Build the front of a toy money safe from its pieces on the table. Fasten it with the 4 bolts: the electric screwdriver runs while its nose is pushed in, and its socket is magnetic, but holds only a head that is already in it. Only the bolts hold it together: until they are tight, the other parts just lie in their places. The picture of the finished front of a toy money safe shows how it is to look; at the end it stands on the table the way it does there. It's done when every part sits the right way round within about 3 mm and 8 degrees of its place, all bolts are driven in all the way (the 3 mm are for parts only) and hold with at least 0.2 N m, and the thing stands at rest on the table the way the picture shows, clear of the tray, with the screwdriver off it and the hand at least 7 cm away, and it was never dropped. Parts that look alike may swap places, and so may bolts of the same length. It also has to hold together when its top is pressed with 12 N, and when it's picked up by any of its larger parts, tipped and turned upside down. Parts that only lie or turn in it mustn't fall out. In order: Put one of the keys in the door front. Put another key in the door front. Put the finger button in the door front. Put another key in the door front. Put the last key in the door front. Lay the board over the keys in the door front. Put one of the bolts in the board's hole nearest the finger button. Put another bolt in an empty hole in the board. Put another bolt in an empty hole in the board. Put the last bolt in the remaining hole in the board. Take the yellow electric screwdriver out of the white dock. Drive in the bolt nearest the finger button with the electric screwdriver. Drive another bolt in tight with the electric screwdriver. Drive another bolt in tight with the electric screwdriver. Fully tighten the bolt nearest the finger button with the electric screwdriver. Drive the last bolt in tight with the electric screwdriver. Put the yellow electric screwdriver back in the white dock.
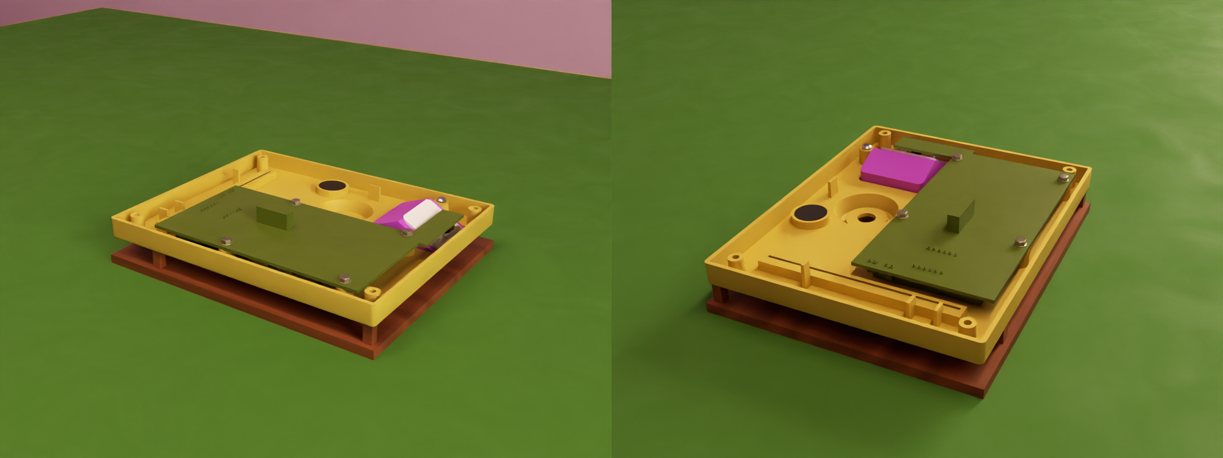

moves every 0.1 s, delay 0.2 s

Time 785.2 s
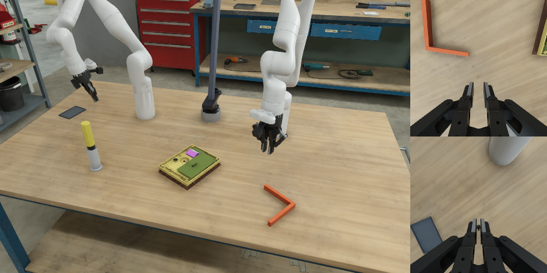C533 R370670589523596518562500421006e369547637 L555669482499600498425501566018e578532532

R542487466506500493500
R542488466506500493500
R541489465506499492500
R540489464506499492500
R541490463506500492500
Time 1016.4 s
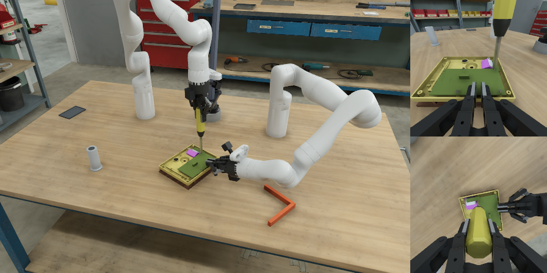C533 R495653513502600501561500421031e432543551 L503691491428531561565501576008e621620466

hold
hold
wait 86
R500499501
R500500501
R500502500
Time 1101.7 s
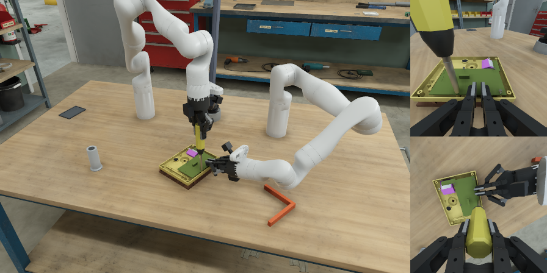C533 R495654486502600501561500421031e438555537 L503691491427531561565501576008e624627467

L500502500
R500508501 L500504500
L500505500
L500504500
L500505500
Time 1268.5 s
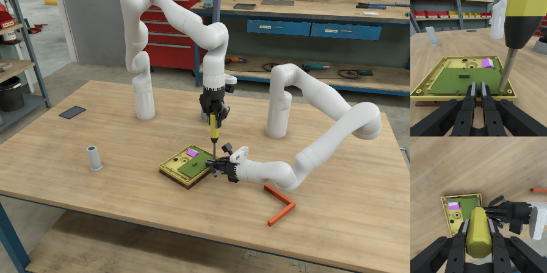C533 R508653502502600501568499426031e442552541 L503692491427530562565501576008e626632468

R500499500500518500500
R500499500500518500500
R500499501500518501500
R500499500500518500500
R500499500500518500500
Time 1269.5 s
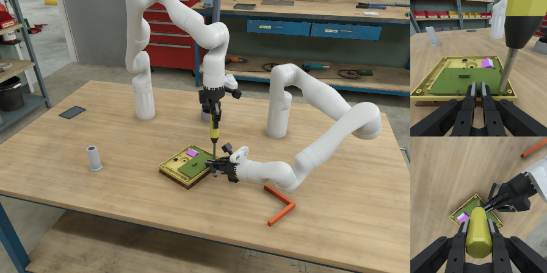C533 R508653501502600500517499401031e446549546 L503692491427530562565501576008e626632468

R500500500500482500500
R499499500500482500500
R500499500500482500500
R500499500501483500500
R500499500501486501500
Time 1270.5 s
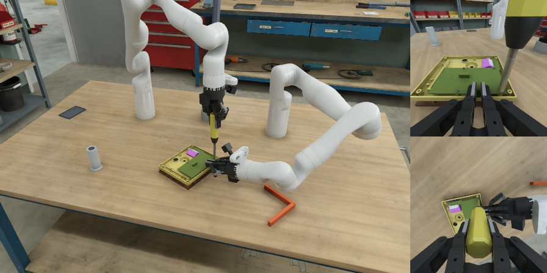C533 R508653502502600500561499421031e443551542 L503692491427530562565501576008e626632468

hold
Re504498504
hold
hold
hold
hold
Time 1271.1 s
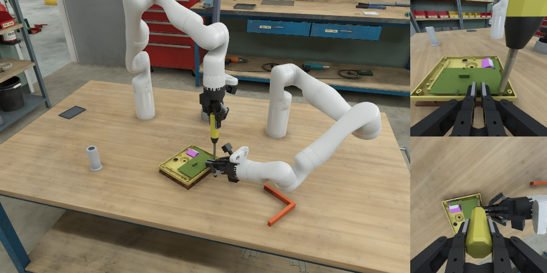C533 R508653502502600501561499421031e444551543 L503692491427530562565501576008e626632468

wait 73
R500500500
R500501500
R500503500
R500505500
R500507500
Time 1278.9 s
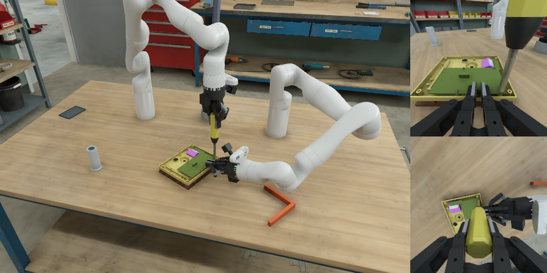C533 R508653502502600500561499421031e444551543 L503692491427530562565501576008e626632468

R500508500
R500508500
hold
R499507501
R499508501
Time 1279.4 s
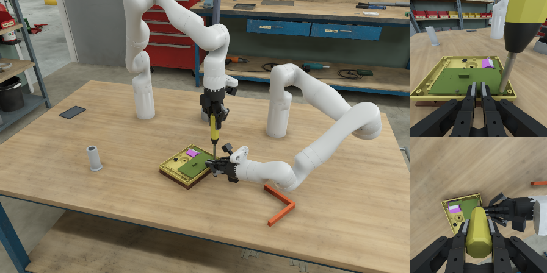C533 R508654501502600501561500421031e445551543 L503692491427530562565501576008e626632468

hold
L501505500
R499508500
hold
R499509500
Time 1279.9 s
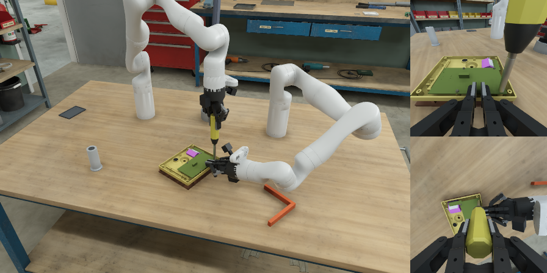C533 R508654502502600500561499421031e444551543 L503692491427530562565501576008e626632468

hold
hold
hold
hold
hold
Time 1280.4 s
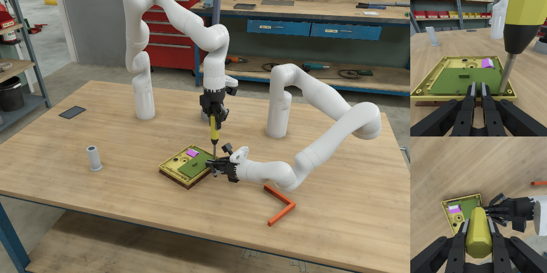C533 R508654501502600501561499421031e444551543 L503692491427530562565501576008e626632468

hold
hold
hold
hold
hold
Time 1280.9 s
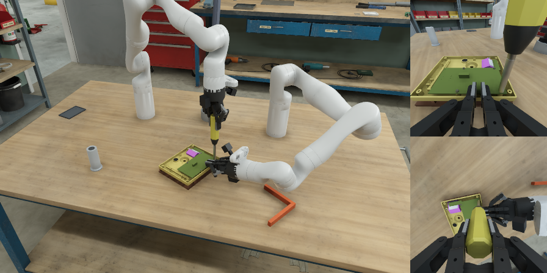C533 R508655501502600501561499421031e444551543 L503692491427530562565501576008e626632468

hold
hold
hold
hold
hold
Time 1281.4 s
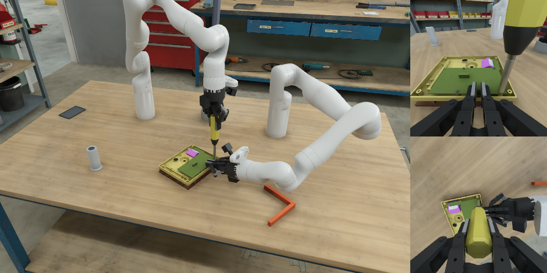C533 R508655501502600501561499421031e444551543 L503692491427530562565501576008e626632468

hold
hold
hold
hold
hold
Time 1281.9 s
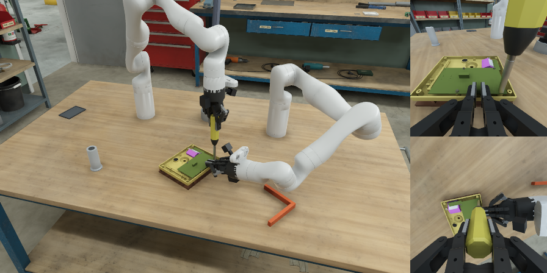C533 R508655501502600501561499421031e444551543 L503692491427530562565501576008e626632468

hold
hold
hold
hold
hold
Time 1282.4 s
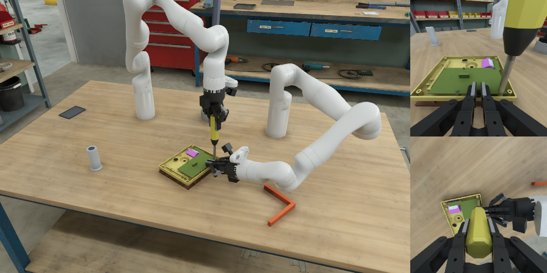C533 R508655501502600501562499421031e444551543 L503692491427530562565501576008e626632468

hold
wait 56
R500504501
R500500501
R500493501
R499487500
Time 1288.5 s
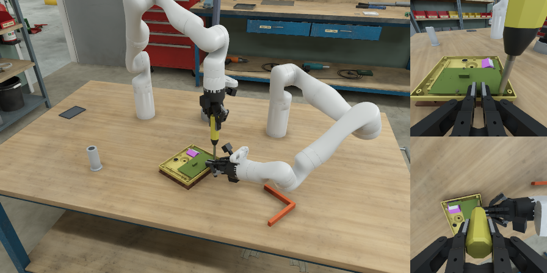C533 R508655501502600501561499421031e444551543 L503692491427530562565501576008e626632468

R497475500
R493468499
R486468499
R480468499
R472468499 L501503500
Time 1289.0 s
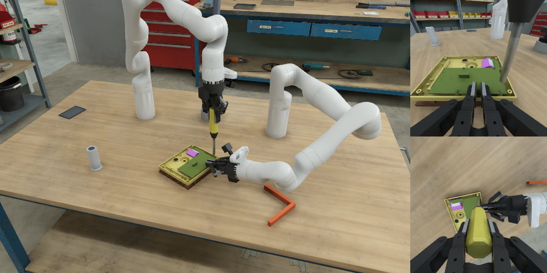C533 R507646502502600500561499421031e442549546 L503692491427530562565501576008e626632468

R465472500 L501499500
R459479500500500500500 L504493501499500498500
R456484500500500499500 L507485502498500497500
R453490500 L513478505496500495500
R450494500 L519475511494500493500
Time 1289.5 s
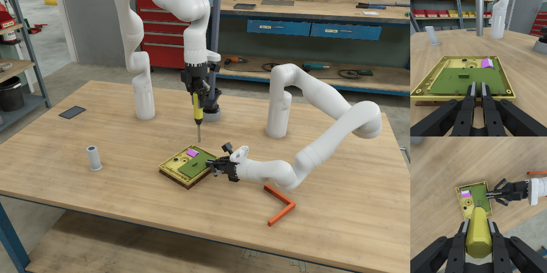C533 R491631501502600500561499421031e431541554 L503691492428531561565500576008e626630468

R449498501500500500500 L528476516492500491500
R449498500 L535480521490500489533
R449497498 L541481524489500487500
R447497496499500500500 L543480527488501486500
R447498496 L543480525488501485500
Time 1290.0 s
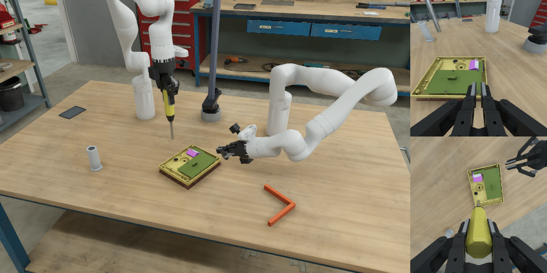C533 R465628502504600500561497421031e417535566 L515680498433548556564501577008e634603477

R448498498 L540482523489500486500
R448499499 L536485520490500488500
R446500498500501500500 L531488518492501490500
R446501498 L523491513495501493500
R447502499 L516494508497500495500
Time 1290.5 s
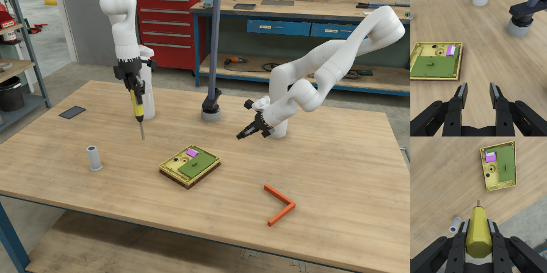C533 R437628500505600499561496421031e409533575 L537670511448574543564501577041e636565504

R449502500500500500500 L508497504
R450501501
R453501501499500500500 L500500500500501500500
R456503500
R462505499
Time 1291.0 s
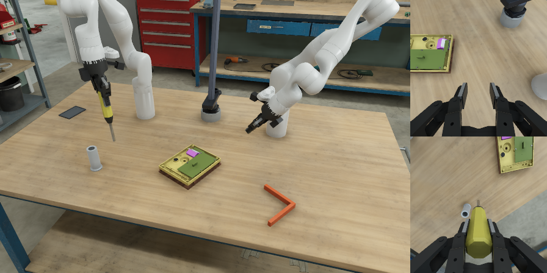C533 R409629500505600498561495421031e402533578 L545667515454580538565500576041e635555516

R469507498500500500500
R480508499
R488507500
R496505500
R498504500
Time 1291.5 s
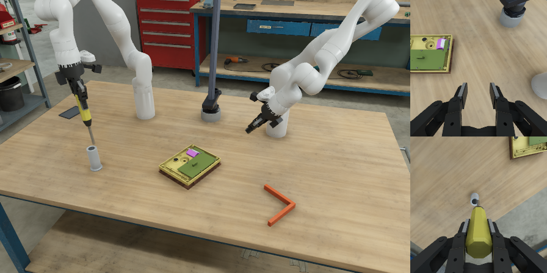C533 R390632500506600498561495421031e395535578 L545667515455581538565500576041e635555516

hold
hold
R501499500
hold
hold
hold
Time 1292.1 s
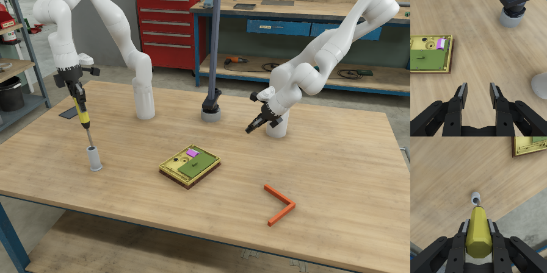C533 R389634500506600498561495421031e394535577 L545667515455581538565500576041e635555516

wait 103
R499501500501500501500
R499504500502500502500
R499510501502500503500
R500514501
R500519500501500501500
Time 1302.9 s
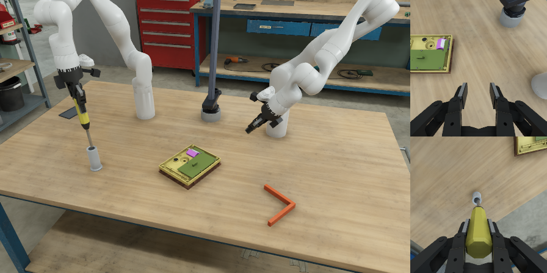C533 R389636500504600499561497421031e394535576 L545667515455581538565500576041e635555516

R500521500
R500524500
R500523500
R500523500
R500522500
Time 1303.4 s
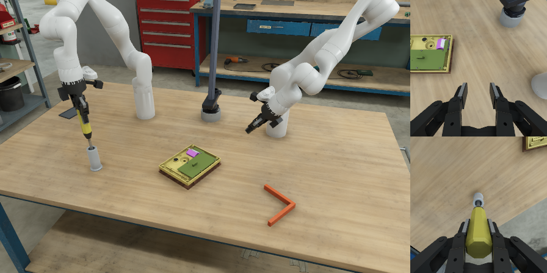C533 R389647500502600501561499421031e393537572 L545667515455581538565500576041e635555516

R500520500
R500517500
R500513501
R500508501
R500504500
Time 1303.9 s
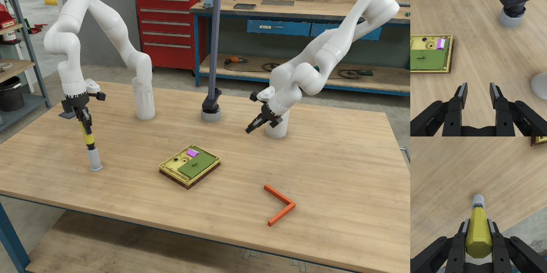C533 R389659500502600501561499421031e390539568 L545667515455581538565500576041e635555516

R500502500
hold
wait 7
R500500500500500500520
hold
hold
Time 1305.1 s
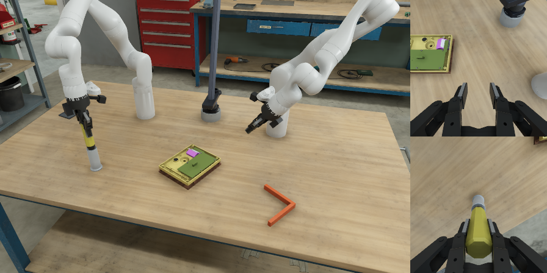C533 R389661500502600501561499421031e390540567 L545667515455581538565500576041e635555516

hold
hold
R500498500
R500494500
R500487500
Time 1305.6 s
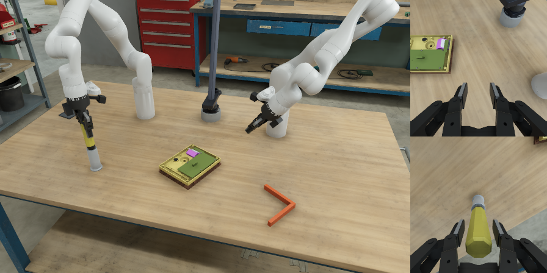C533 R389661500502600501561499421051e390540567 L545667515455581538565500576041e635555516

R500480500
R500474500
R500470500
R500471500
R500474499
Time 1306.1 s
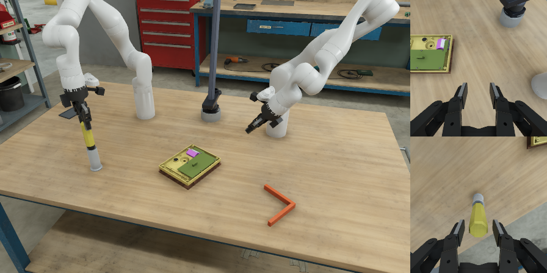C533 R389651500502600500561499421051e391538570 L545667515455581538565500576041e635555516

R500481500
R500486500
R500494500
hold
hold
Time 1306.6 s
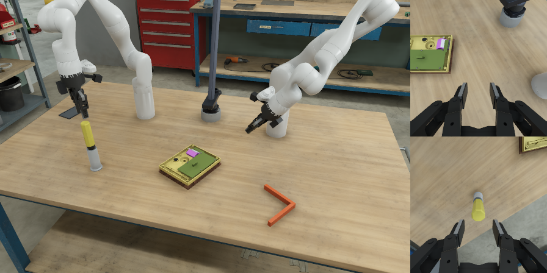C533 R389640500502600500561499421051e394536574 L545667515455581538565500576041e635555516

hold
R500500500
Re495501501
hold
hold
hold
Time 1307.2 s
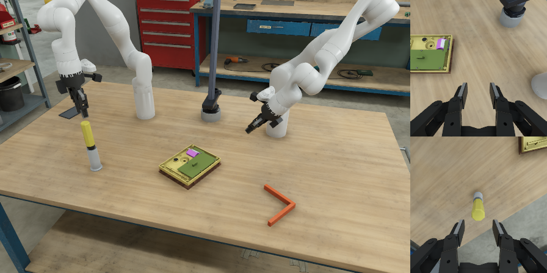C533 R389640500502600501561499421051e393536574 L545667515455581538565500576041e635555516

hold
hold
hold
hold
hold
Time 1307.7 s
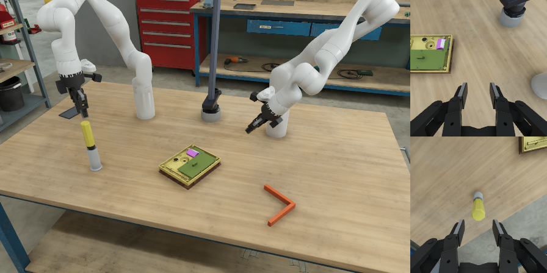C533 R389640500502600501561499421051e393536574 L545667515455581538565500576041e635555516

hold
hold
hold
hold
hold
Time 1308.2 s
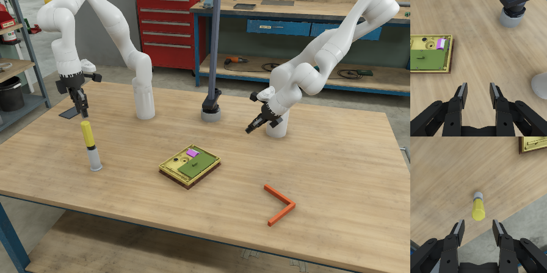C533 R389640500502600501561499421051e393536574 L545667515455581538565500576041e635555516

done
